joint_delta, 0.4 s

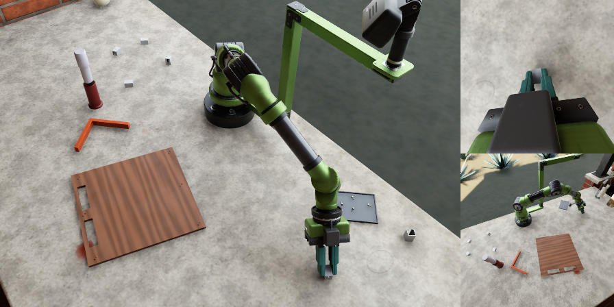R joints -56 58 36 79 -90 42 62, 175 607 23, 30 48 -82, 85 -53 0, 18. Camera 659 857 970, -41 -54 -74, -79 61 0

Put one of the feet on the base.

R571457554524610560399482
